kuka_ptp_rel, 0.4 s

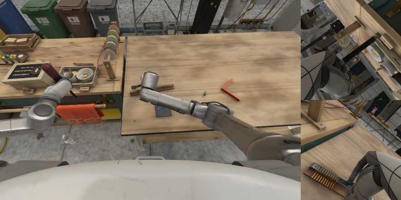R joints 38 16 -62 93 8 -77 65, 614 36 34, 0 0 -100, 99 16 0, 3, tips 17 37 122, 19 64 123, 7 48 70, -11 46 62. L joints 18 89 -70 127 -48 -65 38, 520 458 235, 70 71 -10, -70 71 11, 0, tips 23 -67 114, 22 -45 68, 6 -43 69, -11 -39 64. Torso joints 760. Base. Head 0 58. Camera 124 3 683, 53 0 -85, 0 -100 0

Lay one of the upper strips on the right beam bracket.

R: PTP_REL {A1 0.06, A2 0.05, A3 0.10, A4 0.29, A5 0.09, A6 -0.27, A7 -0.06}
R: GRIP(6.1)
R: SET_index({index_x 0.2, index_y 0.9, index_z 0.1})
R: SET_middle({middle_x 0.0, middle_y 0.1, middle_z 7.1})
R: SET_ring({ring_x 0.0, ring_y -2.2, ring_z 7.4})
